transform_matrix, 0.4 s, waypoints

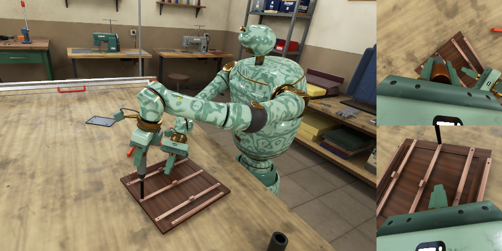R 596 202 35, 44 55 -71, 78 -63 -1, 0. L 714 303 185, 18 -12 -98, -53 -85 1, 30. Base. Camera 786 879 598, -32 -83 -45, -94 32 8
right matrix: 0.448 0.779 0.439 0.596 0.549 -0.627 0.552 0.202 0.705 -0.007 -0.709 0.035; gripper: 0.000
left matrix: 0.830 -0.527 0.179 0.714 -0.514 -0.850 -0.121 0.303 0.216 0.008 -0.976 0.185; gripper: 0.030
base: 0.000 0.000 0.000

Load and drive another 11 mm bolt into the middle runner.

right matrix: 0.448 0.779 0.439 0.596 0.549 -0.627 0.552 0.201 0.706 -0.006 -0.709 0.035
left matrix: 0.829 -0.528 0.182 0.714 -0.514 -0.849 -0.121 0.303 0.218 0.007 -0.976 0.183; gripper: 0.000
